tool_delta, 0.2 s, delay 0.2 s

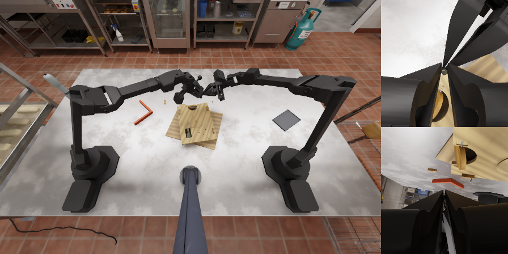R 75 528 524, -86 52 0, 13 22 -97, 2. L 58 512 519, 51 79 35, 58 -1 -81, 7. Head 0 60. Camera 1412, 0 87 50, 100 0 0

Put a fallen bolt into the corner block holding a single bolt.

R500499500500500500515 L500500500500500500493
